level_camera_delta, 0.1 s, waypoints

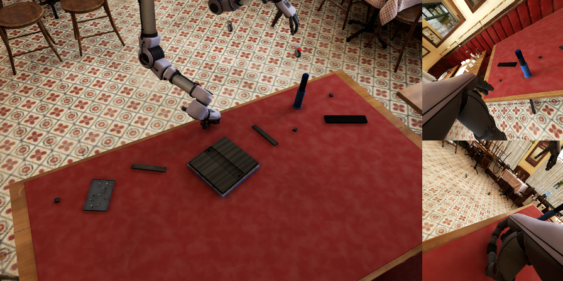R -9 1195 1084, 0 100 -1, 60 0 80, 6, tips 15 31 108, 22 58 109, 5 45 62, -12 43 55, -28 40 51. L 369 932 1514, 0 100 0, -83 0 56, 96, tips 15 12 123, 26 -105 124, 5 -106 125, -16 -106 122, -40 -102 103. Base. Camera 1205, 0 77 64, 100 0 0

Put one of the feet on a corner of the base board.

R500480500500500500494t502513494i499488493m500500501r500500500l500500500 L500499500 B500500500
